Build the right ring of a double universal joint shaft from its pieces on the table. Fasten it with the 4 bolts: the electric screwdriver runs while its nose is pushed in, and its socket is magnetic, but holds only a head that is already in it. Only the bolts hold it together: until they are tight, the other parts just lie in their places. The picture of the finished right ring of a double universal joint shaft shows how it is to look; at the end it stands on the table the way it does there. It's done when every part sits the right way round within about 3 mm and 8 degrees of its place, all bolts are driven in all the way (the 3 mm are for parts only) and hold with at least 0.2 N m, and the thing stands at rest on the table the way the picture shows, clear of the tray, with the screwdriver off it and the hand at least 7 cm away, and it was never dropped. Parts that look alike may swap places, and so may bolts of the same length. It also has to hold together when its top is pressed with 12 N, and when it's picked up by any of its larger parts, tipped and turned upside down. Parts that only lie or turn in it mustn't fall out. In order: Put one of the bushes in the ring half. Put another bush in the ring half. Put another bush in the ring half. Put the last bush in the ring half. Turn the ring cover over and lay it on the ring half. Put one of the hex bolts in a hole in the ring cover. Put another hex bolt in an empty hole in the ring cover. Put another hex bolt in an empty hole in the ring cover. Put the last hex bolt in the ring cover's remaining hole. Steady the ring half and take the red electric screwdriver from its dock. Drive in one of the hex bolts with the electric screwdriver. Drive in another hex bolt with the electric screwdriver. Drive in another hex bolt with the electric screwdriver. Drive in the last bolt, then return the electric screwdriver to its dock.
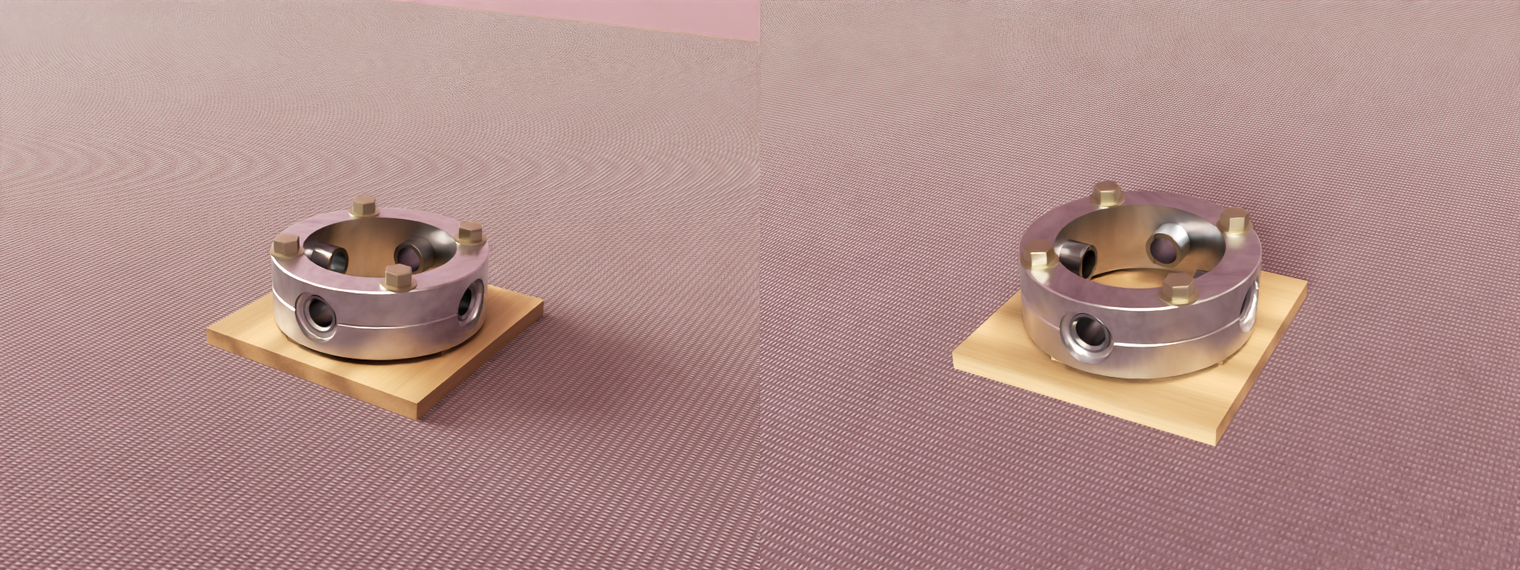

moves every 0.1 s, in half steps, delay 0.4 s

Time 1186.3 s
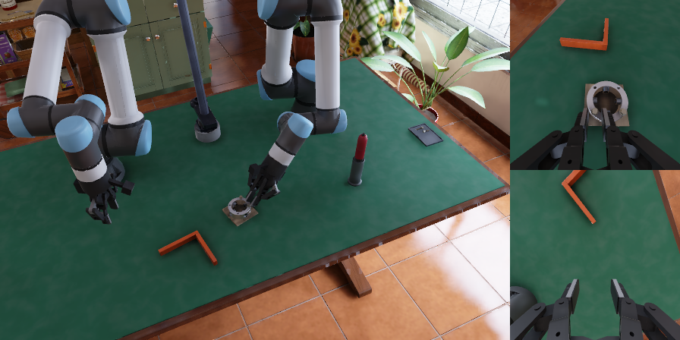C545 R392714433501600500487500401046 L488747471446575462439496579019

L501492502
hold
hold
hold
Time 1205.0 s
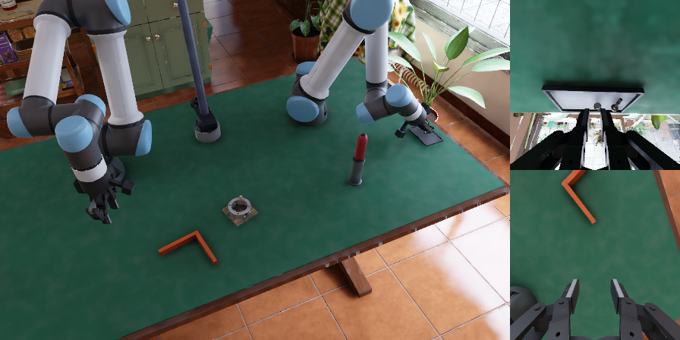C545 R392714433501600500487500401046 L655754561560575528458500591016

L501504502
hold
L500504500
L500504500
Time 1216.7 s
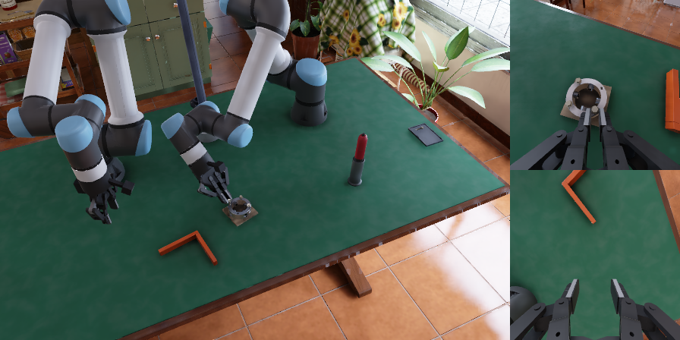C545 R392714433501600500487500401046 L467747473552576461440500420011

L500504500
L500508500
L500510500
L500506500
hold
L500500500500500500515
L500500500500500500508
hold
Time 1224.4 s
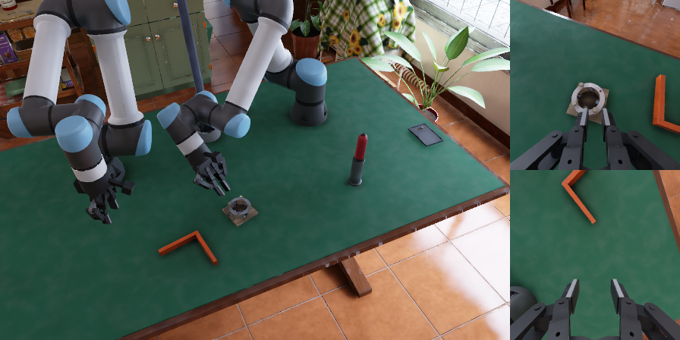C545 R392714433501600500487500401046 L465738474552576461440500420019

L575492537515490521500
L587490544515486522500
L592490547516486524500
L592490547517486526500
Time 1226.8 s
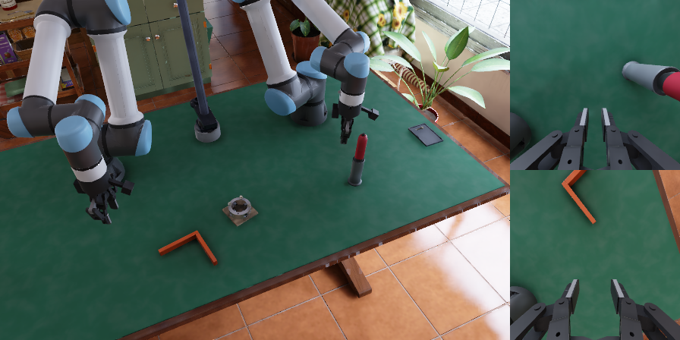C545 R392714433501600500487500401046 L570733527497600499486499401019

L596510545503488516500
L594510546502488520500
L594512546501486525500
L592512547500486527500
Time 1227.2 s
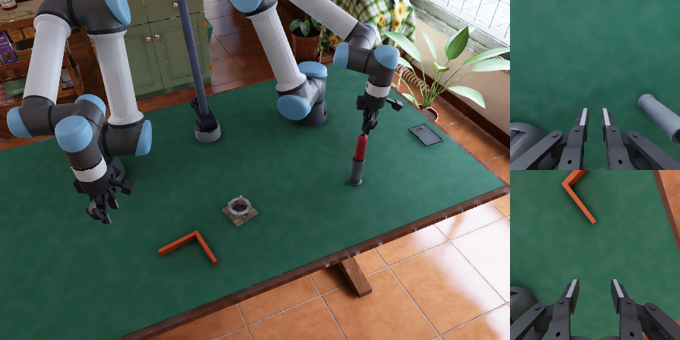C545 R392714433501600500487500401046 L591733538491600500496499400019

L593514548498488528500
L590514547498488528500
L590514545496486528500
L589516543496486528500
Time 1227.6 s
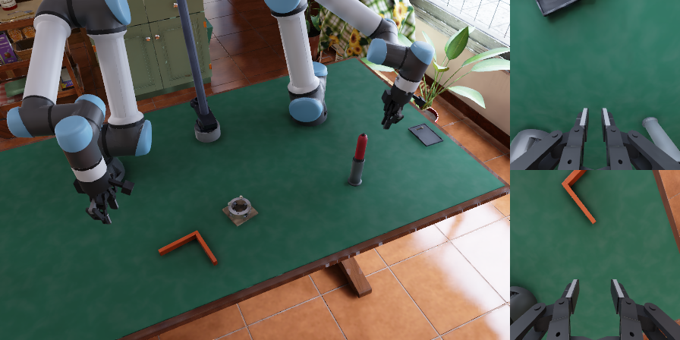C545 R392714433501600500487500401046 L612735548476597498506500400019

L590514541494488529500
L592514540494488529500
L575526533495490523500
L549542522497492516500
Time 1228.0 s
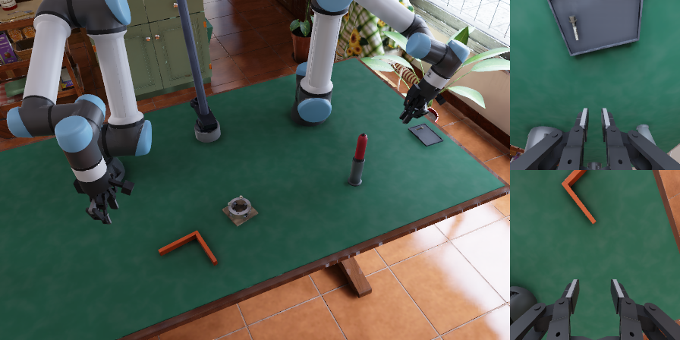C545 R392714433501600500487500401046 L632738559456589492516500401019

L524542511499496509500
L508532504
L502516499
hold
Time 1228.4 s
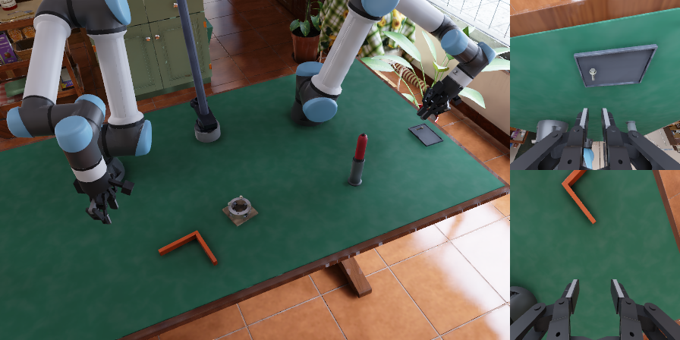C545 R392714433501600500487500401046 L650742567440578484525500403019

L500500500
hold
hold
hold
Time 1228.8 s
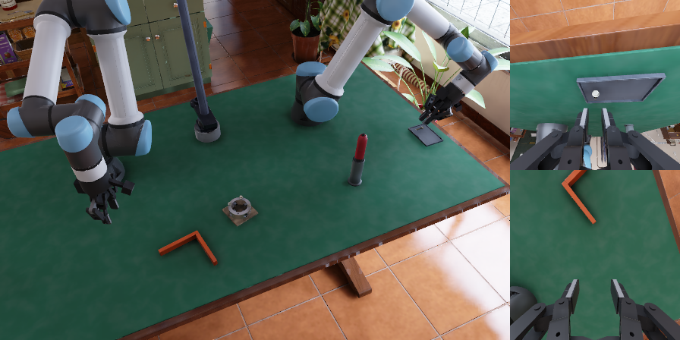C545 R392714433501600500487500401046 L654749569437575482527500404019

hold
hold
hold
hold
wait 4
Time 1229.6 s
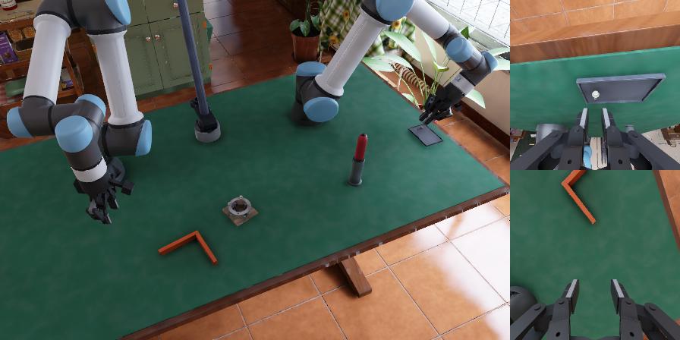C545 R392714433501600500487500401046 L654749569437576483527500404019

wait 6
L500506500
L499514498500502500500
L497524499
L499528498500502500500
L499522498
L499512498
hold
L500504500
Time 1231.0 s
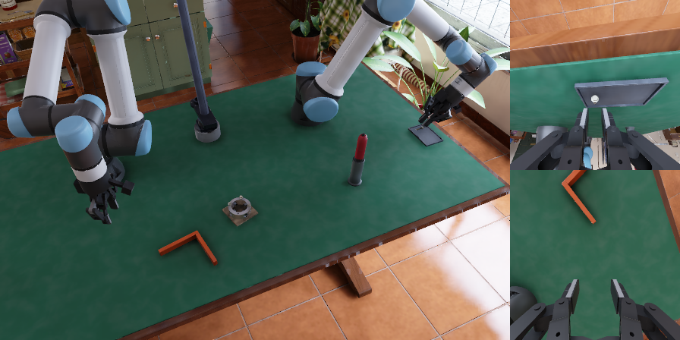C545 R392714433501600500487500401046 L653752569437576483526500403019

hold
L500502500
hold
hold
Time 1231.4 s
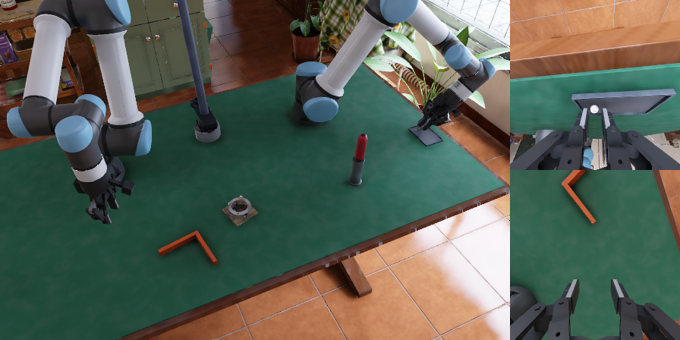C545 R392714433501600500487500401046 L653756568437576483525500403019

hold
hold
hold
L500500500500500500488
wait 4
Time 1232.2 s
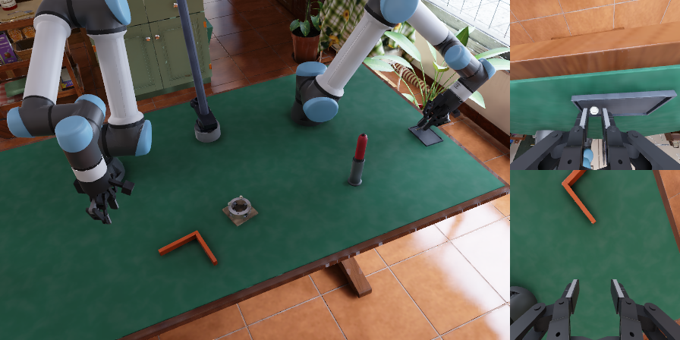C545 R392714433501600500487500401046 L653756568437576483525500403019

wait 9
L500492500
L500480500
L495460497
L484440497501502497500
L459442490501502491500
L426462483504502486500
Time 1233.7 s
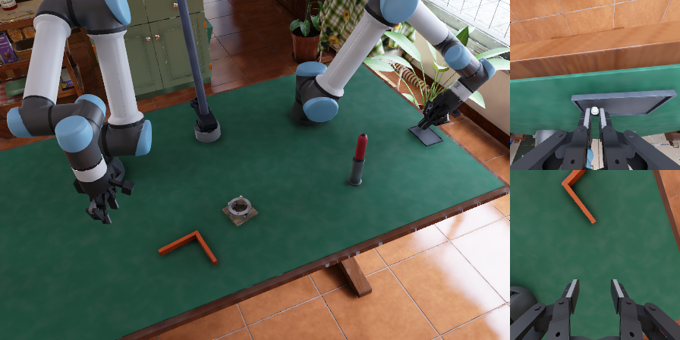C545 R392714433501600500487500401046 L653755568437576483525500403011

L407478477505504484500
L400482475505504482500
L400484477505504482500
L402484476504504480500
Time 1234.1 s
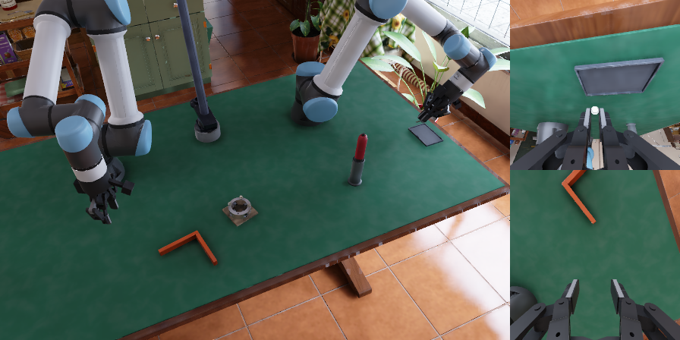C545 R392714433501600500487500401046 L649745567440578484525500403011

L402484476504504480500
L401484472505504482500
L402486470503502482500
L402486468503504482500
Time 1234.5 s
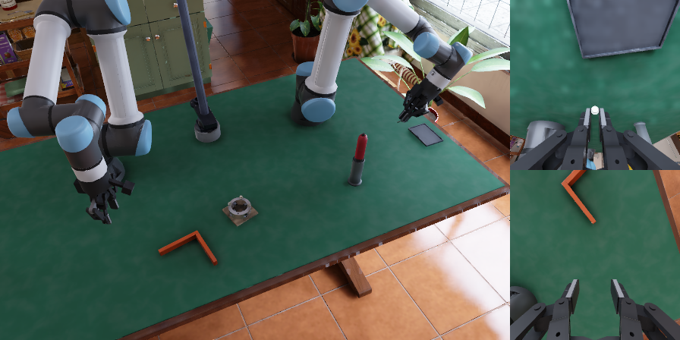C545 R392714433500600500487500401046 L628740562450586489522500403011

L401488466503504482500
L405490465503504482500
L408490462503502482500
L411490457503502482500
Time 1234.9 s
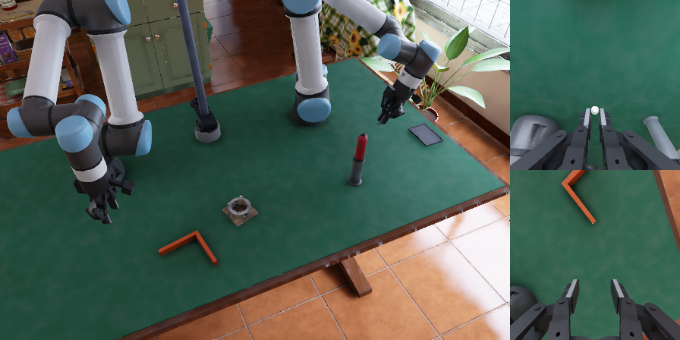C545 R392714433500600500487500401046 L606737556464593493520500402011

L410492453502504480500
L409494451502504480500
L409494451500504481500
L410494453501504483500
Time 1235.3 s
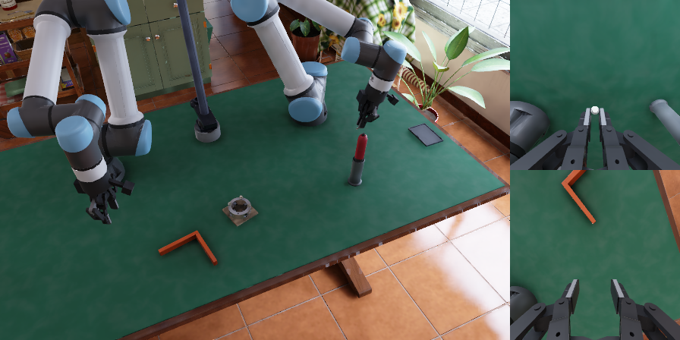C545 R392714433500600500487500401046 L585735547478597496517500402011

L410494448501504483500
L412494446500504481500
L411496444500504481500
L411496442500504481500
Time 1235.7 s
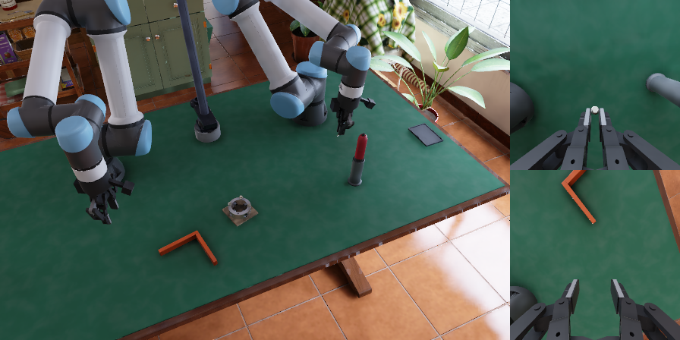C545 R392714433500600500487500401046 L565733537494600499514500401011

L411498442501504483500
L411498444501502483500
L414500441500502481500
L420500437500504481500
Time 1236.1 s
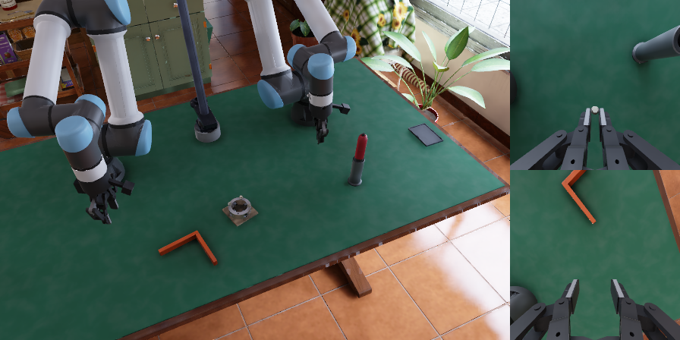C545 R392714433500600500487500401046 L545732525509600501512500401011

L421500435503504482500
L423500434501504483500
L423504430500504481500
L425508427500504481500
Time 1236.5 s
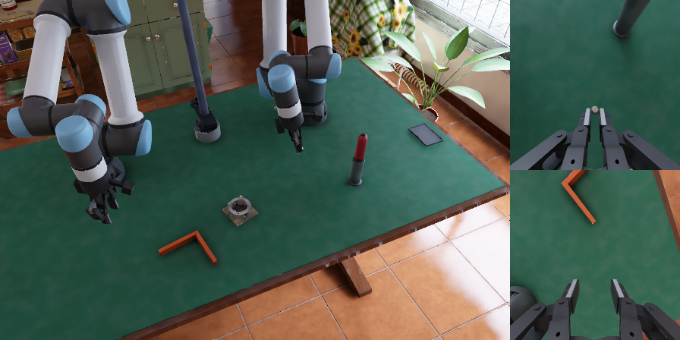C545 R392714433500600500487500401046 L526731513524597502510499400011

L427510427501504483500
L428510424501504483500
L428508424500504481500
L429508426500504481500
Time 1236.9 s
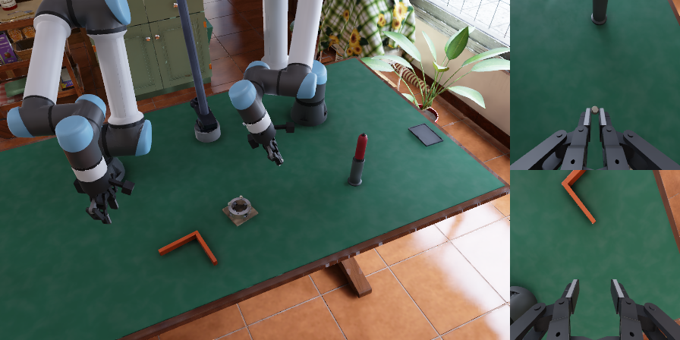C545 R392714433500600500487500401046 L508731498538592502507499400011

L430508423500504481500
L434508424500504481500
L442518436499502484500
L453534452500502487500
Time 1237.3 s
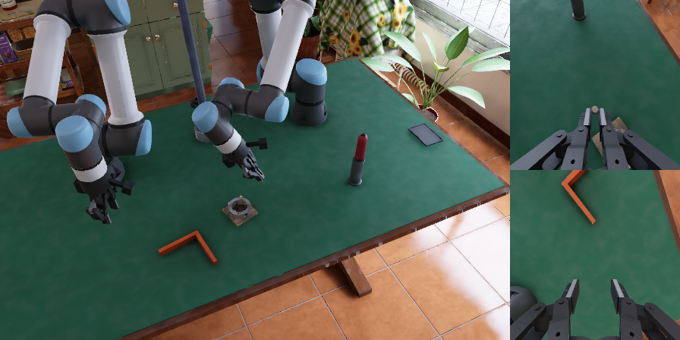C545 R392714433500600500487500401046 L492733481551586502504500400011

L472538471500502492500
L490532488
L497518499
hold
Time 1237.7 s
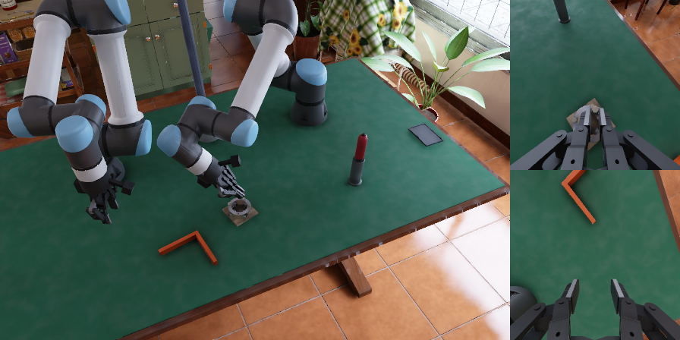C545 R392714433500600500487500401046 L477736466562578501502500400011

hold
hold
hold
hold
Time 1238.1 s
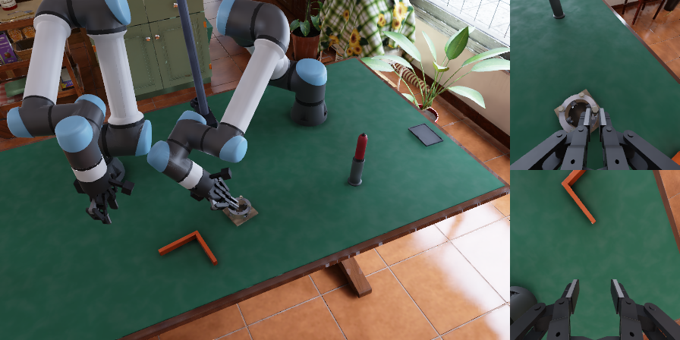C545 R392714433501600500487500401046 L474742462565576501501500400011

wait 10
L500502500
L498508501498500501500
L498512501496500501500
L498516501494500500500
L498516501
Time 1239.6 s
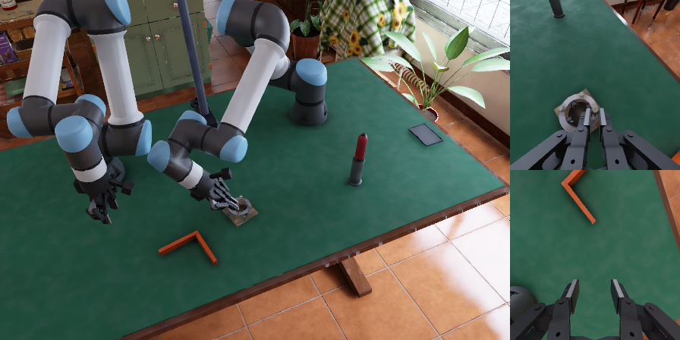C545 R392714433501600500487500401046 L474742462565576500501499400011

L498514501
L500508500
L502504499
L502502499
